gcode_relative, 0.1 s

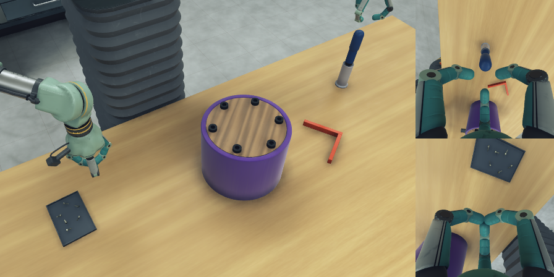R 472 -286 168, 0 0 -100, -99 16 0, 2, tips 0 -10 128, 8 4 127, -8 4 127. L 440 675 284, -1 0 -100, 72 70 0, 42, tips 0 29 133, 25 -14 132, -25 -15 133. Base. Camera 1130 -341 973, -56 34 -76, 51 86 0

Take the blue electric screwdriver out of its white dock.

T1 G91 G1 X0.2 Y-20.5 Z-4.6 A0.0 B0.1 C-3.6 S9.1
T1 M100 (thumb) 0.0 -7.3 4.3
T1 M100 (index) 8.7 4.7 6.2
T1 M100 (middle) -8.7 4.0 6.3
T2 G91 G1 X0.1 Y-0.1 Z-0.4
